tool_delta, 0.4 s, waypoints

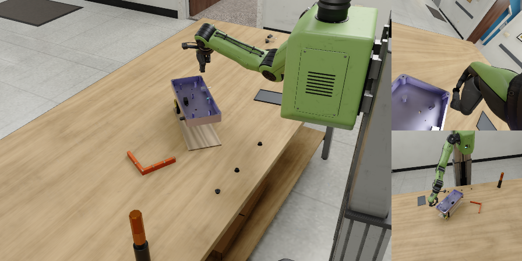R -2 771 1505, 1 100 1, -6 -1 100, 5, tips 18 32 107, 18 59 108, 7 44 67, -10 42 59. Base. Camera 937, -2 58 81, 100 4 0

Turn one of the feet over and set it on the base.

R497499499500500500495t500503498i501495497m500500500r500500500 B499500499
